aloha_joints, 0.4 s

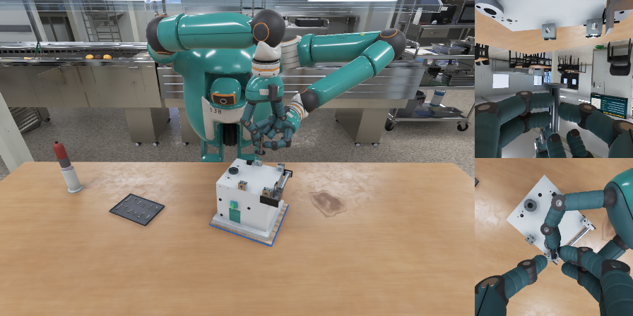R joints 122 17 -79 53 -71 95 129, 504 101 308, -3 1 -100, -40 92 3, 16, tips 0 -17 144, 12 16 146, -12 16 146. L joints 99 81 -105 136 154 36 -152, 500 98 269, 74 -63 -24, 65 76 1, 4, tips 0 13 129, 12 -8 131, -12 -10 131. Torso joints 460. Base. Camera 1094 40 607, -84 0 -54, 0 100 0
[1.732, 1.408, -1.824, 2.366, 2.695, 0.632, -2.659, 0.03, 0.000, 0.013, 0.129, 0.012, -0.008, 0.131, -0.012, -0.010, 0.131, 2.132, 0.294, -1.381, 0.922, -1.234, 1.657, 2.254, 0.12, 0.000, -0.017, 0.144, 0.012, 0.016, 0.146, -0.012, 0.016, 0.146, 0.460, 0.000, 0.000, 0.000]

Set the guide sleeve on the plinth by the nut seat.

[1.732, 1.407, -1.824, 2.366, 2.695, 0.632, -2.659, 0.00, 0.000, 0.009, 0.127, 0.012, -0.007, 0.130, -0.012, -0.005, 0.128, 2.123, 0.295, -1.384, 0.933, -1.238, 1.647, 2.259, 0.11, 0.000, -0.015, 0.146, 0.012, 0.014, 0.147, -0.012, 0.014, 0.147, 0.460, 0.000, 0.000, 0.000]
